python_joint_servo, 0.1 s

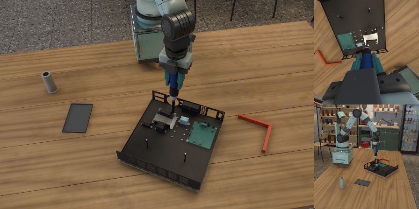R joints 24 28 32 118 -25 39 57, 416 -22 236, 2 -2 -100, -53 -85 1, 32. Camera 1050 -164 892, -64 8 -76, 15 99 -2
arm.servo_j([0.419, 0.490, 0.553, 2.067, -0.441, 0.674, 0.992])
arm.gripper.move(0.032)

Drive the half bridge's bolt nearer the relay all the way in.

arm.servo_j([0.421, 0.488, 0.552, 2.072, -0.440, 0.670, 0.990])
arm.gripper.move(0.022)
